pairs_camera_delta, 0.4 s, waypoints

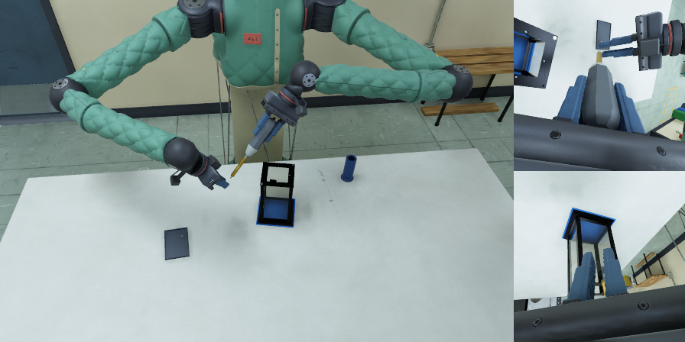R -105 35 1232, 47 39 79, -50 -62 60, 12. L 16 -108 1186, -57 76 30, -80 -44 -41, 32. Base. Camera 1114, -1 -70 -72

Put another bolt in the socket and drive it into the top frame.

R: position x=-39 y=+42 z=+17 rotation rx=-1.8 ry=-2.4 rz=+7.3 grip=+17 | L: position x=+10 y=-40 z=-20 rotation rx=+8.6 ry=+10.5 rz=-10.2 grip=-14 | base forward=+0 left=+0 turn_left=+0.0
